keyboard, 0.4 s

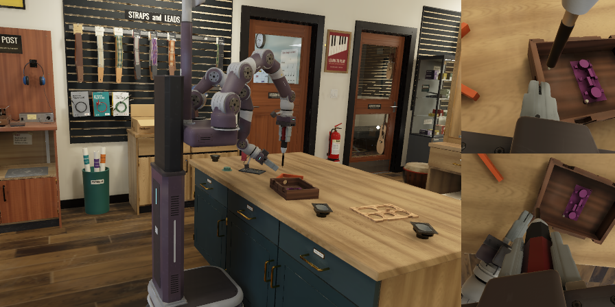R 295 290 1933, -1 100 0, 69 1 -73, 31. L 258 451 1945, 82 57 -5, -6 0 -100, 1. Base. Camera 554, 1 19 98, 100 -3 0

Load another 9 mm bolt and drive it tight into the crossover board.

R> d52 f19 s59 e10 x31 L> d13 f22 s19 i1 e2 j9 x1
